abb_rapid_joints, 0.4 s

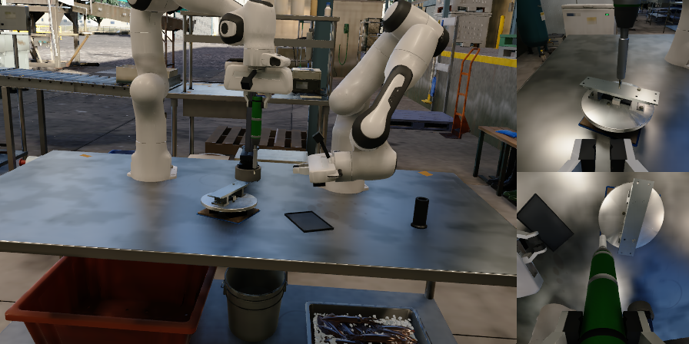R joints 92 -4 -41 120 -3 63 67, 402 51 1106, 0 0 -100, -27 -96 0, 30. L joints -68 34 63 150 70 57 20, 429 179 922, 0 -99 -11, -100 0 0, 11. Camera 1883 150 1309, -96 -6 -27, -7 100 4
T_ROB_R: MoveAbsJ [92.1,-3.7,-41.1,119.8,-2.7,62.9,67.5], vmax, fine, tool0;
T_ROB_R: g_MoveTo 29.6;
T_ROB_L: MoveAbsJ [-68.1,34.1,63.5,150.3,70.3,57.5,20.4], vmax, fine, tool0;
T_ROB_L: g_MoveTo 10.7;

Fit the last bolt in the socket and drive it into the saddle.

T_ROB_R: MoveAbsJ [93.7,-14.8,-41.6,133.9,-11.3,58.0,74.3], vmax, fine, tool0;
T_ROB_R: g_MoveTo 0.3;
T_ROB_L: MoveAbsJ [-74.0,31.2,62.2,150.3,64.0,63.0,23.1], vmax, fine, tool0;
